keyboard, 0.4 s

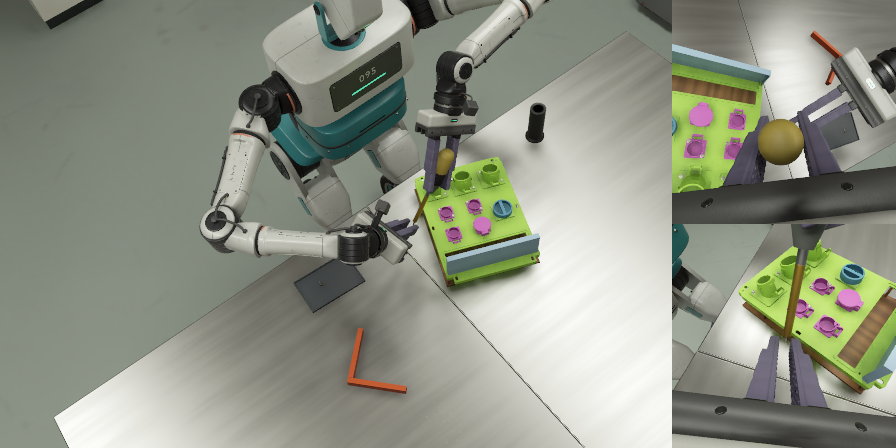R -43 1551 931, 42 70 57, 73 12 -68, 14. L 27 1439 968, -20 78 -60, -80 -48 -36, 35. Base. Camera 1663, -12 85 52, 99 14 0

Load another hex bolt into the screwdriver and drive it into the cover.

R> a38 f3 s16 i1 e14 j14 L> d15 f4 s11 i10 q6 l11 x11
